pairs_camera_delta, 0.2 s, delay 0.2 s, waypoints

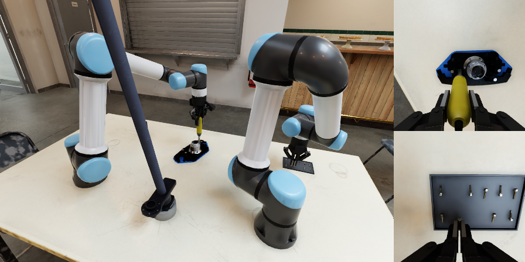R 492 155 1061, -1 88 48, 94 17 -29, 2. L 13 -56 1142, 1 87 48, -63 38 -67, 29. Camera 682, 1 -88 -48

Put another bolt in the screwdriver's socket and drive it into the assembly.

R: position x=-29 y=-34 z=-5 rotation rx=-1.3 ry=-16.7 rz=+1.2 grip=-1 | L: position x=-1 y=+5 z=+3 rotation rx=+0.3 ry=+0.0 rz=-0.1 grip=-10
